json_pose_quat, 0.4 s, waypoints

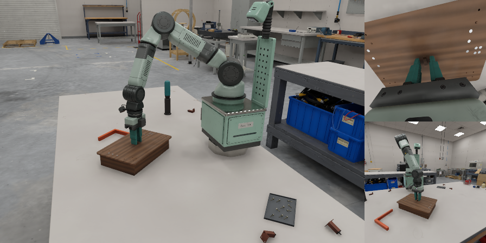R 447 -66 83, 0 0 -100, -75 -66 0, 24. Camera 673 1123 659, -33 -87 -37, -94 35 1
{"arm": {"position": [0.447, -0.066, 0.083], "rotation": [0.000, -0.912, 0.411, -0.001], "gripper": 0.024}}

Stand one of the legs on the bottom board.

{"arm": {"position": [0.417, -0.024, 0.102], "rotation": [0.002, -0.912, 0.411, 0.002]}}
